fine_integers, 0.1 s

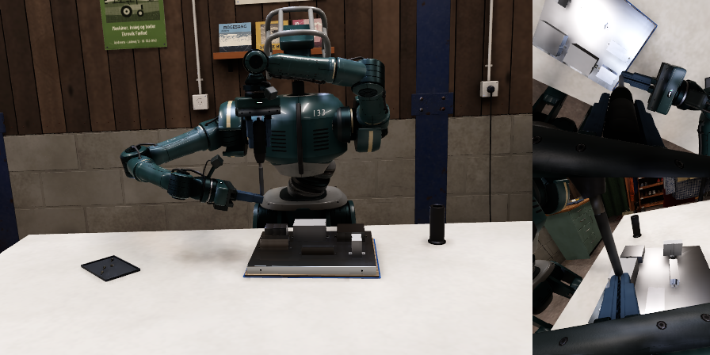R 384 -111 913, -27 92 -27, 96 28 0, 2. L 380 -100 1062, 0 0 -100, 29 -96 0, 33. Base. Camera 1792 35 1279, -97 -8 -21, -8 100 -5
38355,-11130,91298,-11606,-15542,-8803,186,37975,-10007,106211,31069,4537,55,3294,0,0,0

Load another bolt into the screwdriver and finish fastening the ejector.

38355,-11116,91312,-11503,-15567,-8790,0,37937,-10008,106265,31065,4527,7,1514,-8,22,1
